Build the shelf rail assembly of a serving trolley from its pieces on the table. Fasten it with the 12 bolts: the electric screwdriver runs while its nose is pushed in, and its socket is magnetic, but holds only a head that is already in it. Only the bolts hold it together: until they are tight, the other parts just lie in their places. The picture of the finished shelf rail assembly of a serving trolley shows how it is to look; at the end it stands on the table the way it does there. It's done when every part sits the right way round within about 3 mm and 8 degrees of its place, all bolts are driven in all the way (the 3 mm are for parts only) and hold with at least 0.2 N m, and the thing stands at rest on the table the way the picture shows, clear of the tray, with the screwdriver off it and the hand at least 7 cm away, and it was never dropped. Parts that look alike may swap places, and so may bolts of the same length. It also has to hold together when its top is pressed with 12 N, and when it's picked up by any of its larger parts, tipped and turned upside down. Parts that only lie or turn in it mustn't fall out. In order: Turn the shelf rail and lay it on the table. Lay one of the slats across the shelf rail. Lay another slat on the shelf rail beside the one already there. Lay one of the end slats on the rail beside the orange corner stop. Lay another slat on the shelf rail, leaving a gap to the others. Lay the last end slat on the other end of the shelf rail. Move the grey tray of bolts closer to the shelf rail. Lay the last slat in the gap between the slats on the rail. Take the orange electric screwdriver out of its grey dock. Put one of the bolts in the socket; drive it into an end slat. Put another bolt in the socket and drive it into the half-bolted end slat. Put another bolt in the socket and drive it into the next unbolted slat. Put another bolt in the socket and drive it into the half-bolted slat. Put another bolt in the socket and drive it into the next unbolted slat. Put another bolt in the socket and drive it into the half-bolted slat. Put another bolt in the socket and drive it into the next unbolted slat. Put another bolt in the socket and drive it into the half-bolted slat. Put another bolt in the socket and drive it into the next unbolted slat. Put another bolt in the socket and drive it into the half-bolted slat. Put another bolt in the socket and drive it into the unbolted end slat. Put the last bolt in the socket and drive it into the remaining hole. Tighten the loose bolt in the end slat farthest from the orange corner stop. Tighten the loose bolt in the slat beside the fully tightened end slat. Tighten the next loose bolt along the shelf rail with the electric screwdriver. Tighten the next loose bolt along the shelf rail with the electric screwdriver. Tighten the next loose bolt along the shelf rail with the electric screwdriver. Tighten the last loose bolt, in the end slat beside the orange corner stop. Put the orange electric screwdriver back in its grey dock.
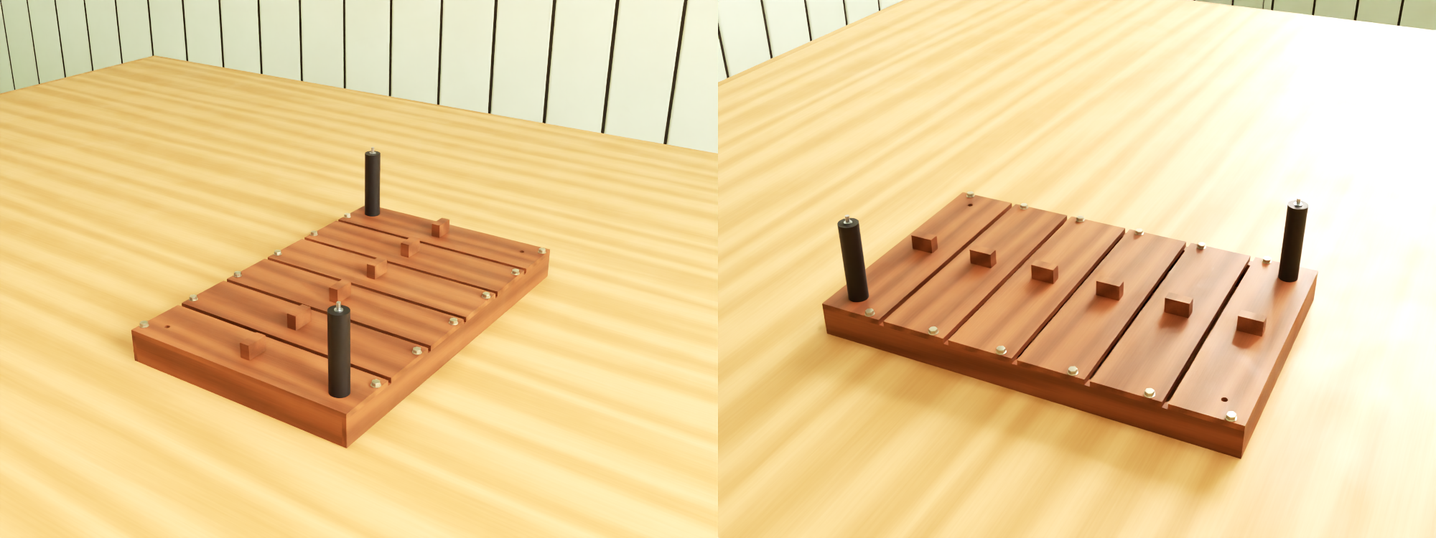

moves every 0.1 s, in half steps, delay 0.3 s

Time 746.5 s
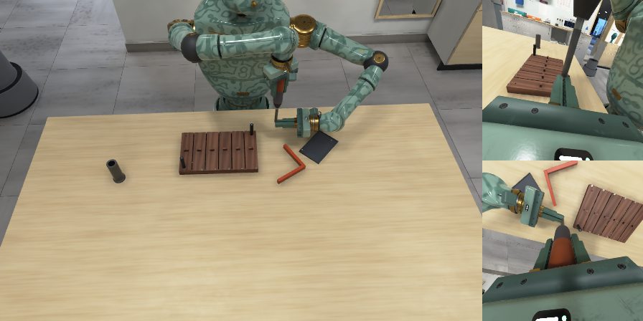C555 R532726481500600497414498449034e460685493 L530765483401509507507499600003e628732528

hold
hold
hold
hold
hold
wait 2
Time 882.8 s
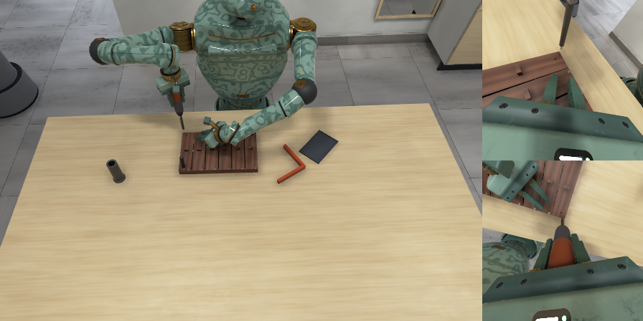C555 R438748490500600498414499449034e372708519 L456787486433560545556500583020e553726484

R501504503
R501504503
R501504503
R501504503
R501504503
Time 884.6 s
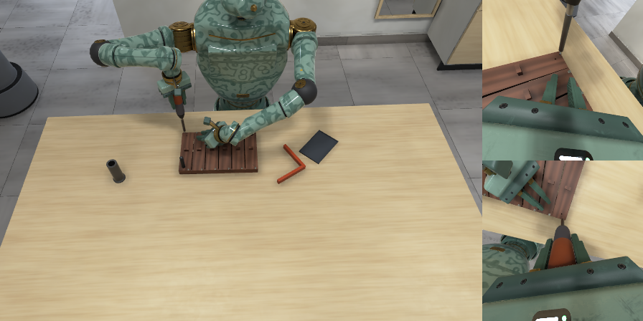C555 R439750490500600498414499449034e372709518 L456787486433560545556500583020e553726484

R497500503
hold
R502498501
hold
R504498501
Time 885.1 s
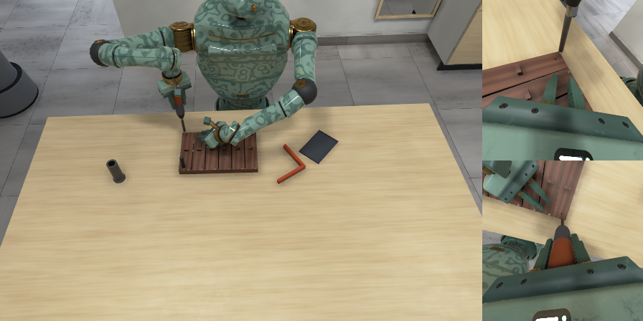C555 R439751490500600498414499449034e372709518 L456787486433560545556500583020e553726484

R500498504
hold
R499500502
R502502501502500501500
hold
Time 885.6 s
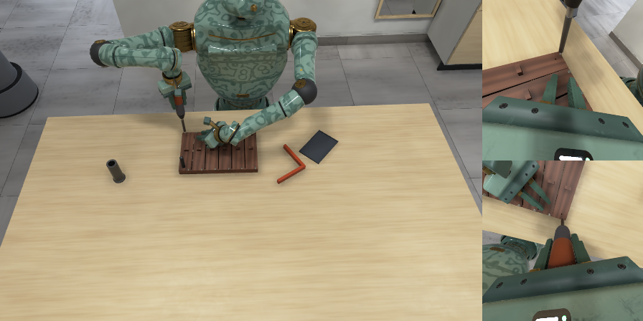C555 R439751490500600497414498449034e372709518 L456787486433560545556500583020e553726484

R502498501
hold
hold
hold
hold
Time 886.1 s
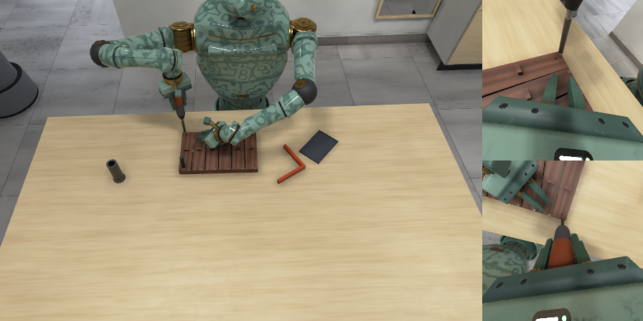C555 R439751490500600498414498449034e372710518 L456787486433560545556500583020e553726484

hold
R499496502
R497496501
R496498500
R496498500
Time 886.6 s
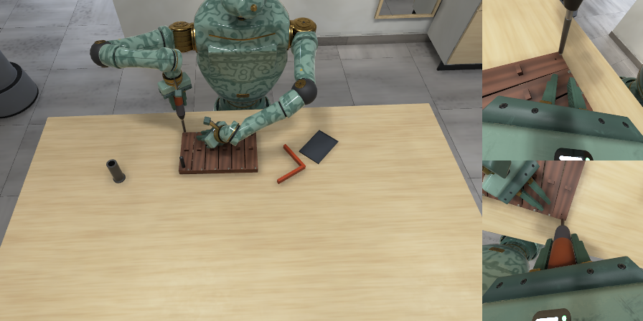C555 R439751490500600498414499449034e372710518 L456787486433560545556500583020e553726484

R496498500
hold
hold
hold
hold
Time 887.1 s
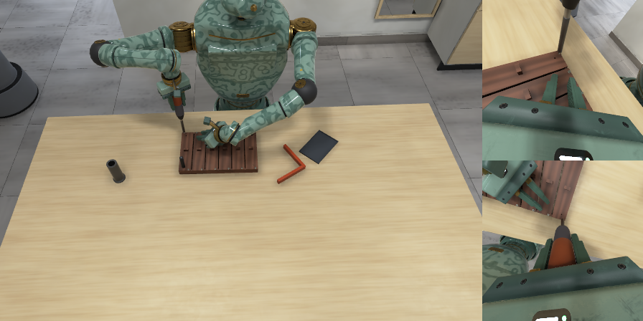C555 R438752490500600498414499449034e371710519 L456787486433560545556500583020e553726484

hold
hold
hold
hold
hold
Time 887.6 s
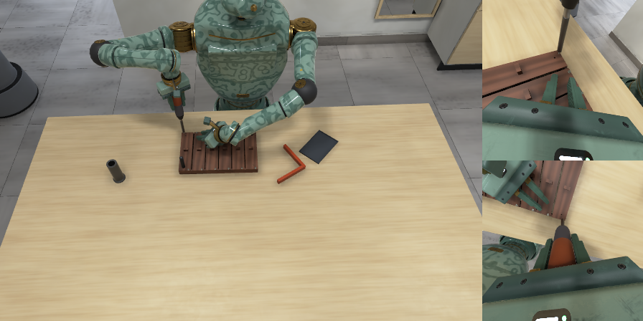C555 R438752490500600498414499449034e371710519 L456787486433560545556500583020e553726484

hold
hold
hold
hold
hold
hold
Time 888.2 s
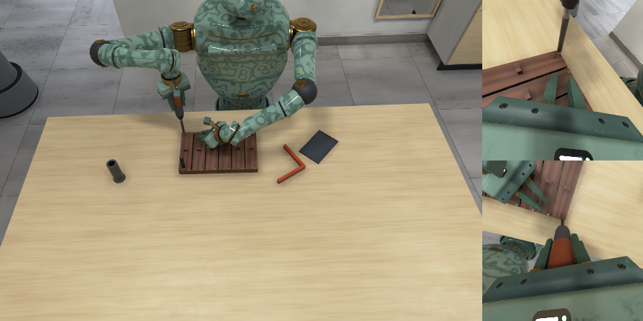C555 R438752490500600498414499449034e371710519 L456787486433560545556500583020e553726484

hold
hold
hold
hold
hold
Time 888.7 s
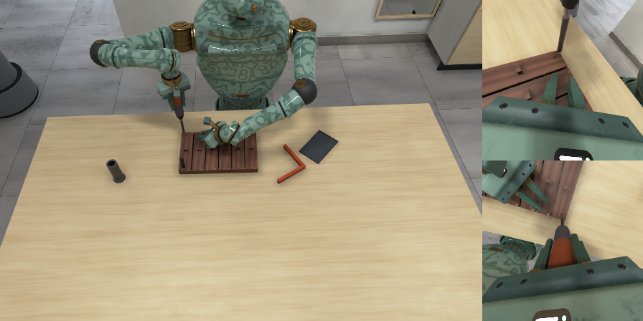C555 R438752490500600498414499449034e371710519 L456787486433560545556500583020e553726484

hold
hold
hold
hold
hold
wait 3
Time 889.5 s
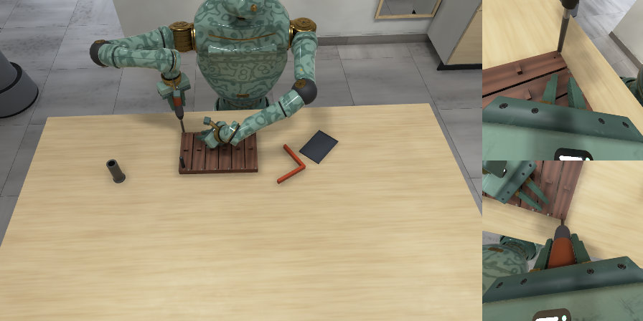C555 R438752490500600498414499449034e371710519 L456787486433560545556500583020e553726484

hold
hold
hold
hold
hold
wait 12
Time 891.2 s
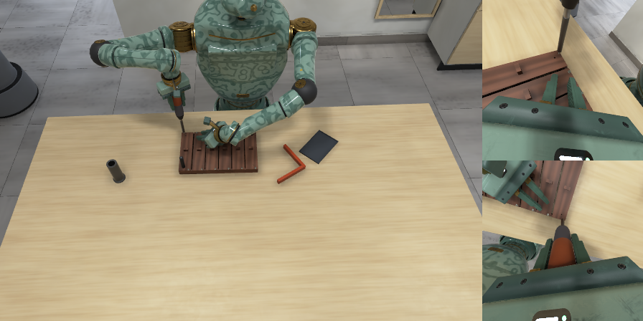C555 R438752490500600498414499449034e371710519 L456787486433560545556500583020e553726484

hold
hold
hold
hold
hold
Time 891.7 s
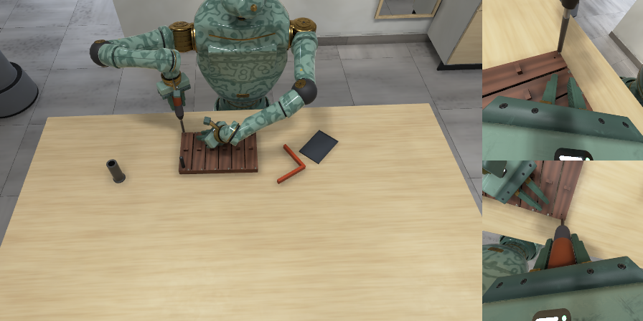C555 R438752490500600498414499449034e371710519 L456787486433560545556500583020e553726484

hold
hold
hold
R502498501
R503498499
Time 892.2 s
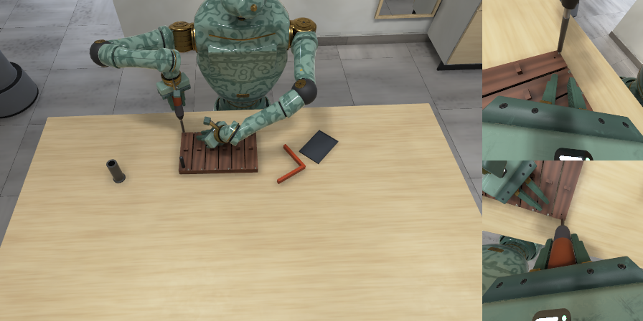C555 R438752490500600498414499449034e371710519 L456787486433560545556500583020e553726484

R503500499
R502502501
hold
R500500500
R501500498
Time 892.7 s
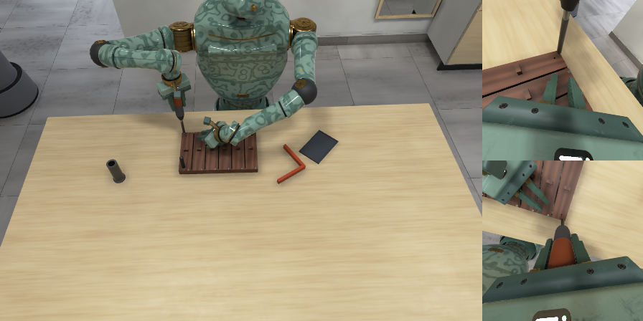C555 R438752490499600498414499449034e372710518 L456787486433560545556500583020e553726484

R504500501
hold
R502502505
R500500506
R496500505
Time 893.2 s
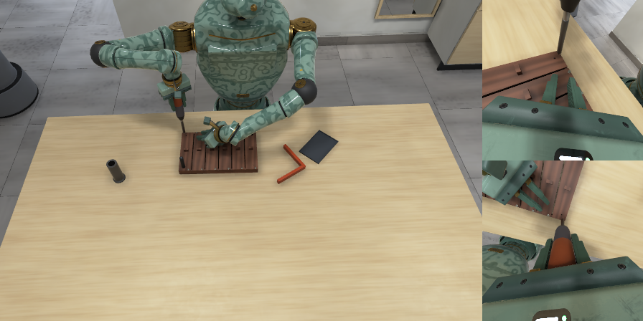C555 R439752490499600498414498449034e372710518 L456787486433560545556500583020e553726484

R496500500
R494500498
R498500495
R501500496
R505500498
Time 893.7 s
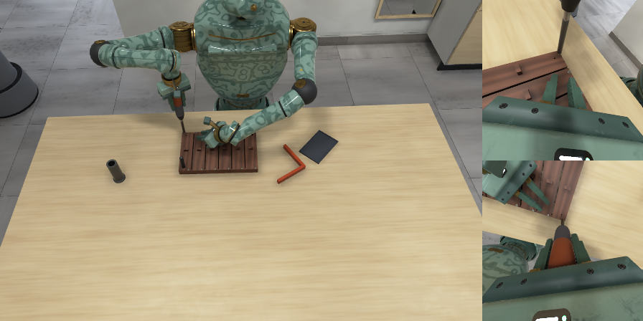C555 R438752490500600498414499449034e371710519 L456787486433560545556500583020e553726484

R506500500
R503500503
R499500504
R499504502
R499508502
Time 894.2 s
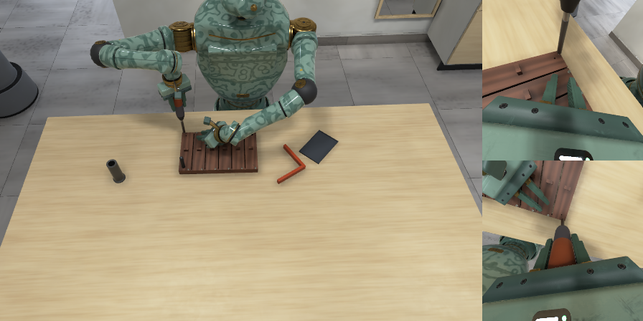C555 R439752490499600499414498449034e372710518 L456787486433560545556500583020e553726484

R500512500
R500514500
R500512500
R498512499
hold
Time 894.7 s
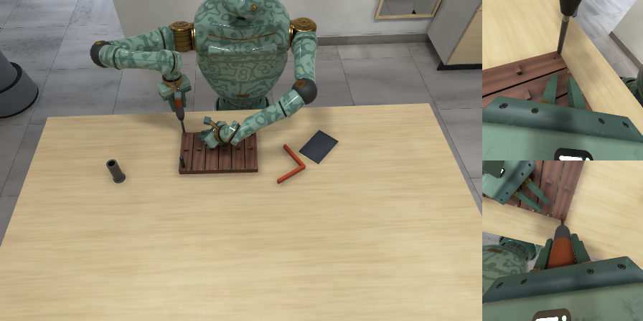C555 R439753490499600498414498449034e372711518 L456787486433560545556500583020e553726484

hold
hold
hold
hold
R500512500
